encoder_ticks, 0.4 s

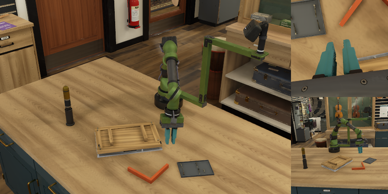R joints -38 36 8 80 -26 65 155, 394 357 128, 14 9 -99, 81 -58 7, 17. Camera 1329 1145 1051, -61 -61 -50, -71 70 0
1621,2459,2143,2953,1749,2788,3816,17

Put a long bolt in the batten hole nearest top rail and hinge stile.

1498,2685,2077,2638,1669,2994,3880,12
